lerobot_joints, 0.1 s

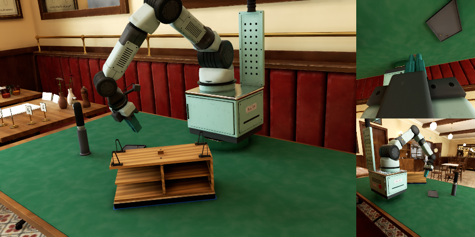R joints -8 51 -31 104 16 61 -28, 357 -152 152, -50 1 -86, -5 -100 2, 6. Camera 1178 846 573, -69 -66 -30, -67 74 -8
{"j1.pos": -7.7, "j2.pos": 50.8, "j3.pos": -30.9, "j4.pos": 103.6, "j5.pos": 16.2, "j6.pos": 61.4, "j7.pos": -27.6, "grip.pos": 6}

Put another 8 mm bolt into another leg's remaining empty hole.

{"j1.pos": -14.9, "j2.pos": 45.5, "j3.pos": -32.0, "j4.pos": 107.6, "j5.pos": 17.4, "j6.pos": 60.0, "j7.pos": -19.8, "grip.pos": 4}
